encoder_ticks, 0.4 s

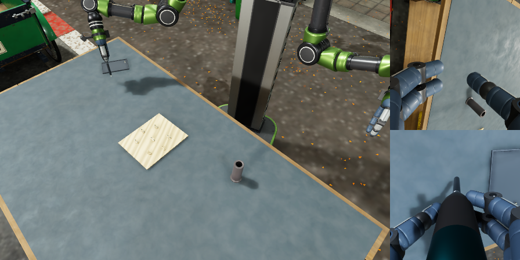R joints 63 25 77 41 -110 84, 373 -649 163, 1 1 -100, -71 -70 -1, 21, tips 0 -20 144, 12 20 146, -12 17 146. L joints 68 1 112 70 -86 114, 400 540 258, 54 -8 -84, 82 -16 55, 26, tips 0 22 146, 12 -21 147, -12 -21 147. Torso joints 698. Base. Camera 1194 251 992, -56 -28 -78, -44 90 0
2769,2329,2922,2517,792,3003,21,0,-20,144,12,20,146,-12,17,146,2825,2063,3318,2845,1071,3349,26,0,22,146,12,-21,147,-12,-21,147,698,0,0,2048

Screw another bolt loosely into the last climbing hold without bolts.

2654,2226,3074,2529,853,3152,7,0,-2,137,12,-1,137,-12,1,140,2825,2063,3318,2845,1070,3349,26,0,22,146,12,-20,147,-12,-21,147,699,0,0,2048
